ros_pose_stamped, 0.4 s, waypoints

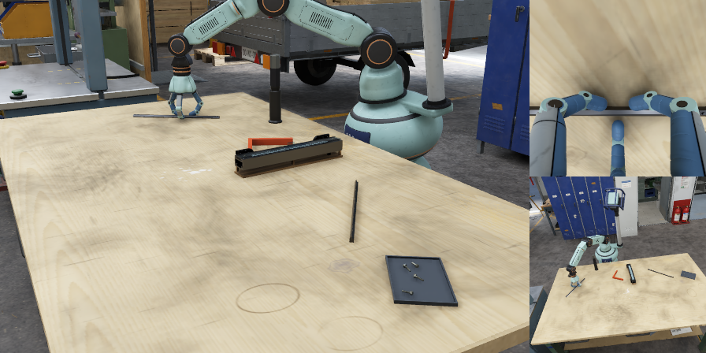R 534 -327 2, 1 0 -100, -44 90 -1, 34, tips 0 -25 133, 22 12 133, -21 13 132. Base. Camera 1154 1549 489, -42 -84 -34, -89 45 -1
pose: {position: {x: 0.5344, y: -0.3272, z: 0.0016}, orientation: {x: -0.226, y: 0.974, z: -0.002, w: 0.004}}
gripper: {position: 0.0341}
thumb: {thumb_x: 0.0000, thumb_y: -0.0249, thumb_z: 0.1328}
index: {index_x: 0.0221, index_y: 0.0124, index_z: 0.1331}
middle: {middle_x: -0.0214, middle_y: 0.0129, middle_z: 0.1323}
base: {forward: 0.0000, left: 0.0000, turn_left: 0.000}

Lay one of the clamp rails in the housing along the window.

pose: {position: {x: 0.5343, y: -0.3272, z: 0.0015}, orientation: {x: -0.228, y: 0.974, z: -0.002, w: 0.005}}
gripper: {position: 0.0097}
thumb: {thumb_x: 0.0000, thumb_y: -0.0129, thumb_z: 0.1328}
index: {index_x: 0.0107, index_y: 0.0061, index_z: 0.1322}
middle: {middle_x: -0.0114, middle_y: 0.0069, middle_z: 0.1333}
base: {forward: 0.0000, left: 0.0001, turn_left: 0.000}
